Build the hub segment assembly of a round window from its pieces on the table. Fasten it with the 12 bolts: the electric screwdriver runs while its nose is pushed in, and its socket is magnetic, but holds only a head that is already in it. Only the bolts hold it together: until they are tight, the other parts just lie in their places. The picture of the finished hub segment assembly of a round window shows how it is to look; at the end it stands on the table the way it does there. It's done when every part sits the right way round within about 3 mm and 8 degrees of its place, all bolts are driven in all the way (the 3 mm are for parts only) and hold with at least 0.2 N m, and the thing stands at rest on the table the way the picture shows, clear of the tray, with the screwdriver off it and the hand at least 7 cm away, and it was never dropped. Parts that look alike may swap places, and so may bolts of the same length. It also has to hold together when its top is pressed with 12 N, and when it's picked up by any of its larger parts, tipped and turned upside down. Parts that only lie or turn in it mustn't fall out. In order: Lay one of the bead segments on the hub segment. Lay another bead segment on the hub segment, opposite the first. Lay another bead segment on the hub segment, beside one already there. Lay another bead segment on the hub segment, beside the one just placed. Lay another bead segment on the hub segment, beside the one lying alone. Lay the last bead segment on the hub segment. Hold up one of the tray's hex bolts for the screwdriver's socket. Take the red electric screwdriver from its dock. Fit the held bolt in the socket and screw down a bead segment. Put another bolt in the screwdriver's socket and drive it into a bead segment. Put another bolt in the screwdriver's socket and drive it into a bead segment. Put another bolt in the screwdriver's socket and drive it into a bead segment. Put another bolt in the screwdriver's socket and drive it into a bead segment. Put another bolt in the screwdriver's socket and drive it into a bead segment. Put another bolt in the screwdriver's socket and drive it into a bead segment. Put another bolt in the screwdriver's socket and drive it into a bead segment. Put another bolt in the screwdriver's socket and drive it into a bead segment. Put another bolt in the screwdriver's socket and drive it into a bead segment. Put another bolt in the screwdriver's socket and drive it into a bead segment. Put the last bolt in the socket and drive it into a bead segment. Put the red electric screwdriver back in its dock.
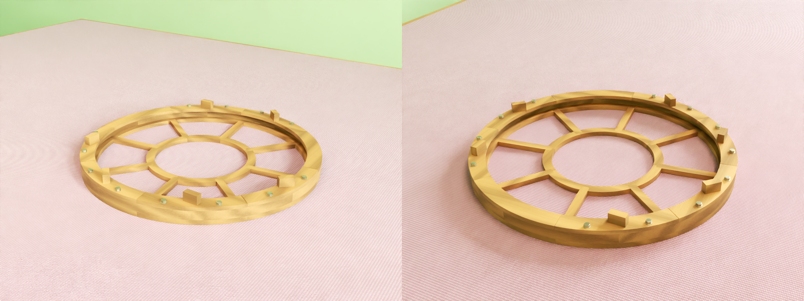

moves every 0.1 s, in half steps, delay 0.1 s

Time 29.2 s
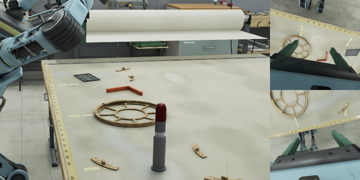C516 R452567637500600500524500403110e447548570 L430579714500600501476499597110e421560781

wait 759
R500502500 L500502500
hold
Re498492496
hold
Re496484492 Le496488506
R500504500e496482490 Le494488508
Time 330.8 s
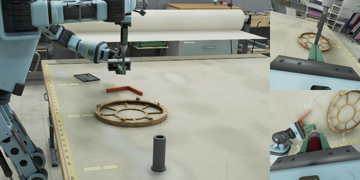C516 R489589756500600500516500401032e478542679 L489624755523514404403500477001e405597831

hold
hold
hold
hold
hold
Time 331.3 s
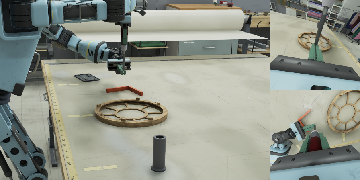C516 R489589756500600500516500401032e478542679 L489624755523514404403500477001e405597831

hold
hold
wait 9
L500500500500500500514
L500500500500500500510
hold
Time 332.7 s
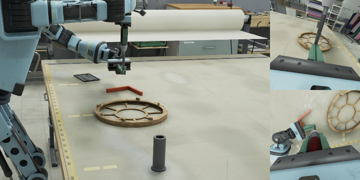C516 R489589756500600500516500401032e478542679 L489624755523514404403500477003e405597831

hold
L498500502
R500494500 L498498508
R502490496 L495496520502500500500
R511488484 L487498535508502496500
R525492471 L478504553514502493503
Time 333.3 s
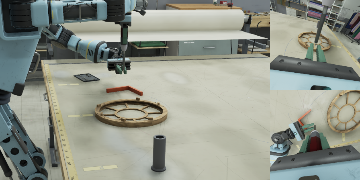C516 R489588755500600500516500401032e478541679 L489624757523515404403500477012e405597832

R542510452 L469512573529504485500e468458549
R555528438 L458516584541508480495
R557536434 L454516592549514476500
R555538434 L448520594551518476500
R555536436 L450518598553520474500
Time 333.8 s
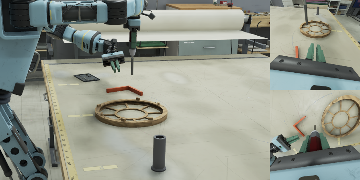C516 R501593742500600500516500401032e481544668 L479627777521539410403520486009e396586845

R553538440498500500500 L450520600557524476500
R544544450 L452520600557530478500
R536546461 L450518600557532480500
R521546477 L448518598557536484500
R510536488 L448514598557538486500
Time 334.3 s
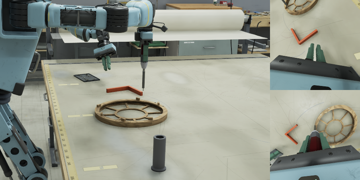C516 R513604728500600500516500401032e482550658 L466632804515575436411539525009e385572854

R502526496 L448518600554538490500e471460517
R500514498 L446524602552540494500
R498506500 L446526600548540500500
L448528596544538502500
L452530588540534504500
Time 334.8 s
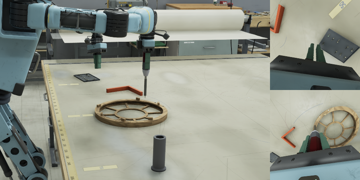C516 R515611726500600500516500401032e482553657 L452638830505597475432522570009e376563859

L459532574534528503500
L470536553522518505500
L481540531512510502500
L491532516506504500500
L496520506
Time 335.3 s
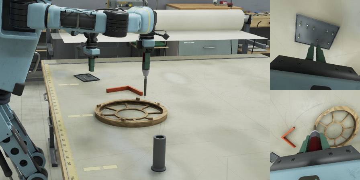C516 R515611726500600500516500401032e482553657 L442647848500600500449500586009e372563859

hold
hold
L502500498500500500500
hold
L500500500
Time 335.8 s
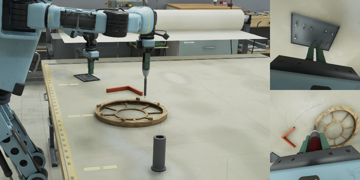C516 R515611726500600500516500401032e482553657 L442649848499600501449499586009e372563859

hold
hold
hold
hold
hold
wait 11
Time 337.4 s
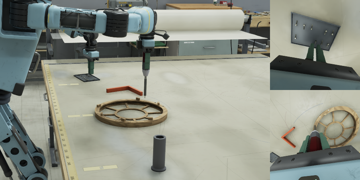C516 R515611726500600500516500401032e482553657 L442649849499600501449499586009e372563859

hold
hold
hold
hold
hold
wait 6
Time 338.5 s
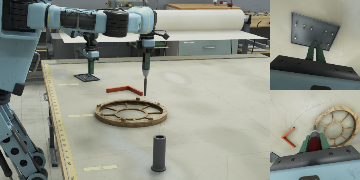C516 R515611726500600500516500401032e482553657 L442649848499600501449499586009e372563859

hold
hold
hold
hold
hold
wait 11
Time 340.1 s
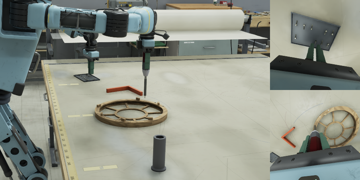C516 R515611726500600500516500401032e482553657 L442649849499600501449499586009e372563859

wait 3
R498502502 L500506500
R496508502 L502512500
R496510502 L502516500
R498506500 L500514500
R500504500 L498512500
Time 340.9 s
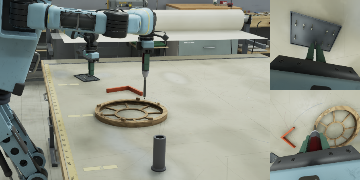C516 R514613727500600500516500401032e482554657 L442652849499600501449499586009e373564858

R500502500 L500510500
R500500500 L500508500
L500506500
R500498500 L498504500
L498504500500500500491
hold
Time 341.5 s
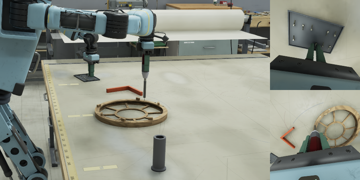C516 R514614727500600500516500401032e482554657 L442654849500600501449499586009e374565858

hold
R500498502
hold
R500498500
R498498498
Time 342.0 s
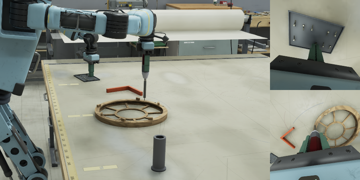C516 R514614727500600500516500401032e482555657 L442654848500600500449500586002e374565858

R498500500
hold
R500500502
hold
hold
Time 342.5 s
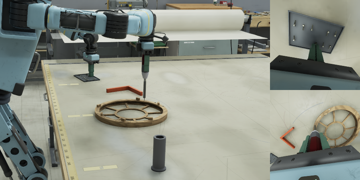C516 R514614727500600499516499401032e482555657 L442654848500600501449500586002e373565858

R500502502
R500504502
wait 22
R500500500
R502496500
hold
hold
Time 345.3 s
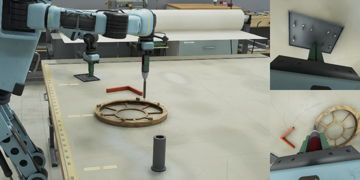C516 R514614727500600499516499401032e482555657 L442654848500600501449499586002e373565858

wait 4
R500500500
hold
hold
R498498502
R500500502
hold
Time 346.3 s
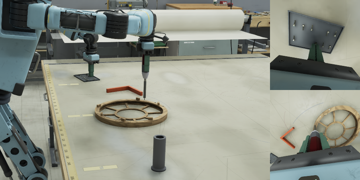C516 R514614727500600500516500401032e482555657 L442654848500600501449499586002e373565858

R502500502
hold
R500500500
R498500500
hold
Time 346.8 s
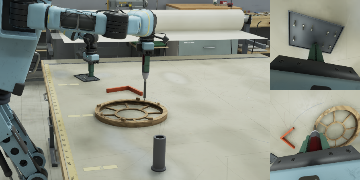C516 R514614727500600499516499401032e482555658 L442654848500600501449499586002e373565858

hold
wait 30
R500504500 L498498502
R500510500 L498490502
R500514500 L502478496498498500500
R500512500 L504470488496494500500
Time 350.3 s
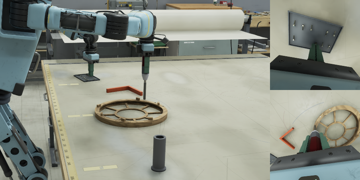C516 R514616727500600499516499401032e482555657 L442652849500600501449499586002e373565858

R500514500 L509466480490492500500
R500512500 L515460475486488497500
R500512500 L521458465482484497500
L526464453478480497500
L530470445474478499500
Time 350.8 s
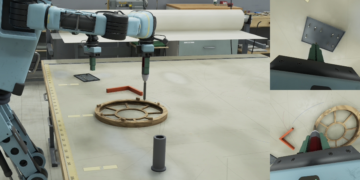C516 R514617727500600499516499401032e481556658 L445642841502599489440510579002e372562859

L532474443472478499500
L532476441472478499500e516502499
R500512500 L533482437470476501500
L535484435470476503500
L533486437468476503500
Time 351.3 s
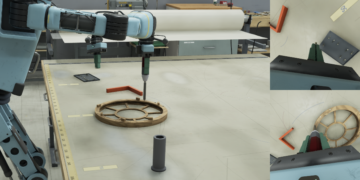C516 R514617727500600499516499401032e482556658 L454636825507593465425528560002e376564858

L535486439468476505500
L534486441466474507500
R500512498 L535486439466476507500
R500512498502500500500 L533490439466478509500
L533490439464478510500
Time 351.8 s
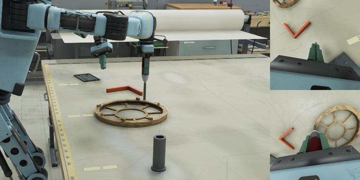C516 R514617727500600499516499401032e482556658 L463633809513579441412537531002e382569856

L535488439464478510500
L533488439463480512500e525524485
L535486439463482512500
L535484439465484513500
L533488439465486515500
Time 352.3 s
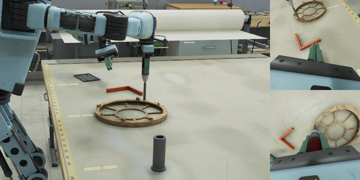C516 R514617727500600500516500401032e481556657 L471629792518557420405532502002e388576852

L534486441465488515500
R500512500 L532488441467488515500
L532488441467488515500
L532488441469490515500
L530490443471494515500
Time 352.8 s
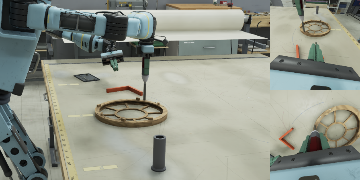C516 R514617727500600500516500401032e481556657 L480626776521534408403516483002e395586845

R500512500 L528492447473496513500
L524494449477496513500
L522494453480496511500
L518496459486496505500
L511502464494498502500
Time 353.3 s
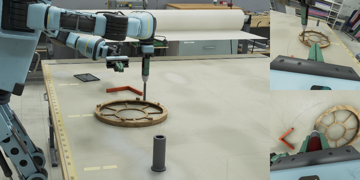C516 R514617727500600499516499401032e481556658 L487624762522515404403501478002e403594836

L509502472e514500489
L507504478
L507502484
L505504486
hold
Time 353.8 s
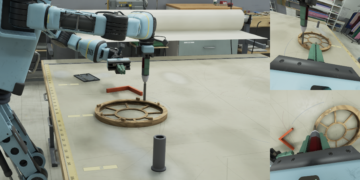C516 R514618727500600499516499401032e481556658 L489624756523514404403500477002e405596832

hold
R500510500
hold
hold
hold
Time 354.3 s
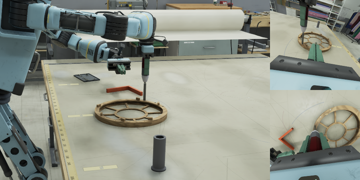C516 R514618727500600499516499401032e481556658 L489624755523514404403500477002e406596832

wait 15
R498506498504500498500
R492500492510500494500
R487500481518500489500
R481502473527500483500
R477506467531500479500
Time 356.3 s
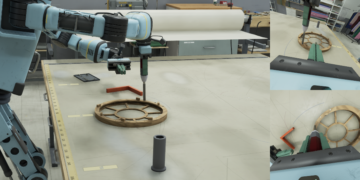C516 R512617724506599508517507402032e481557650 L489624755523514404403500477002e406596832

R475510465533500479500
R475510465531500481500
R477510467527500483500
R483502477516500491500
R491492488508500496500
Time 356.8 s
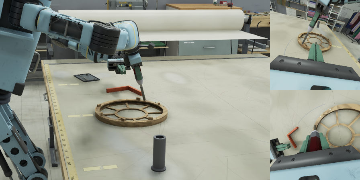C516 R506619715524591535520530407032e474562623 L489624755523514404403500477002e406596832

R488466503498500502500 L500500500
R479440517492500506500e517464523
R476426541486500509500
R475430561481500513500
R475434575479500515500
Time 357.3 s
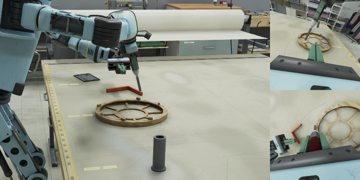C516 R502607720520593530519526405031e476556625 L489624755523514404403500477002e406596832

R475436579477500515500
R475436579477500515500
R475434579477500515500
R477438579479500513500
R479444577484498511500
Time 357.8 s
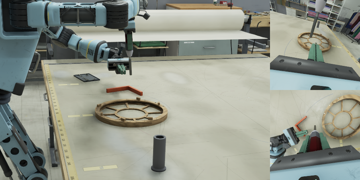C516 R495590741506599509516508402031e482545656 L489624755523514404403500477002e406596832

R481458567488500509500
R484470557492500506500
R488490538496500502500
R495506516498500500500
R500510502
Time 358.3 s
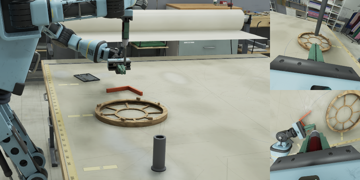C516 R491582756500600500516500401032e478538680 L489624755523514404403500477002e406596832

R500504500
hold
hold
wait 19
R498498500
R494504500
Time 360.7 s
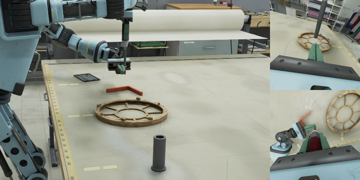C516 R491584756500600500516500401032e478538680 L489624755523514404403500477002e406596832

R490510498
R490514498
R496514498
R500512500
R500508502500506500500
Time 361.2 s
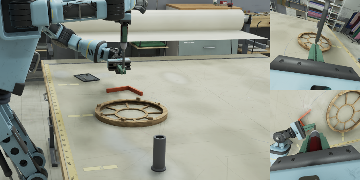C516 R489587755500600500516500401032e478540680 L489624755523514404403500477002e406596832

R500504502500544500500
R500502500500588500500
R500500500500612500500
R500500500500616500500
R498500500500618500500
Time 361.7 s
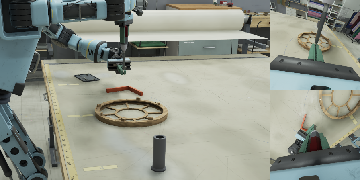C516 R489588756500600499453499412032e478541680 L489624755523515404403500477002e406596832

R498500500502608500500
R498498500502530500500
R500498500500440500500
R500498500500392500500
R500498500500384502500
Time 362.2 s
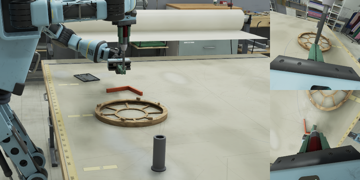C516 R489588756500600500435500424032e478541680 L489624755523514404403500477001e406596832

R500498500500384500500
R500498500500388500500
R500498500500426502500
R500500500500470502500
hold
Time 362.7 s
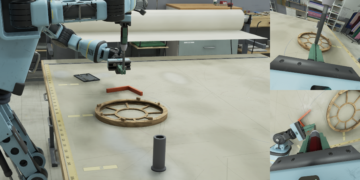C516 R489588756500600500515500401032e478541680 L489624755523514404403500477001e406596832

hold
hold
hold
hold
hold
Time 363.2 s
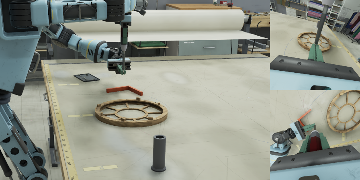C516 R489588756500600500516500401032e478541680 L489624755523515404403500477001e406596832

hold
hold
hold
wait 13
L500500500500500500514
L500500500500500500510
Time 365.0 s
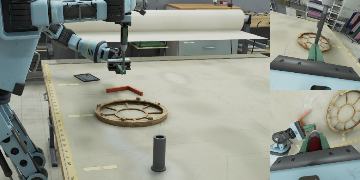C516 R489588756500600500516500401032e478541680 L489624755523514404403500477002e406596832

hold
hold
hold
R500494500 L498500504
R500490500 L495498514
R504490490 L489498530504500498500
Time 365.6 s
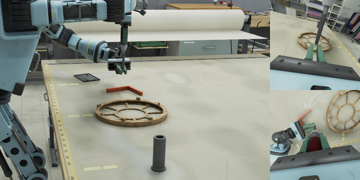C516 R489588756499600500516500401032e478541680 L489624756523514404403500477012e406596832

R511494474 L480502547512502495503
R522508455 L465510565527506485500
R529530437 L451516578543510476495
R533548427e513520430 L442520586555514470500
R535554425 L440520588561520469500
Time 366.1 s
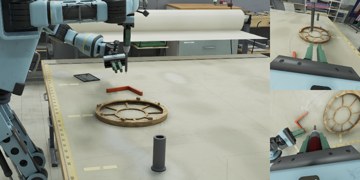C516 R493590747500600500516500401032e480543671 L482626770522530407403514482009e398589841

R531552435 L440520586561526471500
R524556445498500500500 L438524584561530475500
R518550463 L440522586561534477500
R507546480 L442522588561536481500
R502536492 L442522588559540484500e469454523
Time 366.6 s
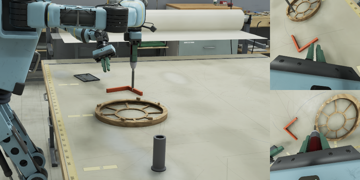C516 R501605731500600500516500401032e482550657 L466632793516572432411540522009e386573854

R500524498 L442522588557542486500
R500510500 L440522588556546490500
L436522591556546496500
L436528589552544500500
L442536584546542504500
